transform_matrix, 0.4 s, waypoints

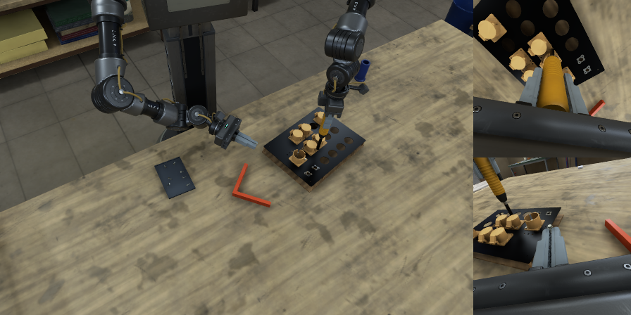R 543 62 104, 68 71 -18, 72 -69 0, 2. L 582 297 188, 0 0 -100, 91 -42 0, 30. Base. Camera 1242 -256 1047, -56 21 -80, 31 95 3
right matrix: 0.122 0.725 0.678 0.543 0.128 -0.689 0.713 0.062 0.984 0.000 -0.176 0.104; gripper: 0.002
left matrix: 0.422 0.907 0.001 0.582 0.907 -0.422 0.002 0.297 0.002 0.000 -1.000 0.188; gripper: 0.030
base: 0.000 0.000 0.000

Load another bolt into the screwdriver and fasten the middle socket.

right matrix: 0.126 0.722 0.681 0.544 0.126 -0.692 0.711 0.061 0.984 -0.004 -0.178 0.104; gripper: 0.000
left matrix: 0.433 0.902 -0.001 0.581 0.902 -0.433 0.001 0.298 0.001 -0.002 -1.000 0.189; gripper: 0.000
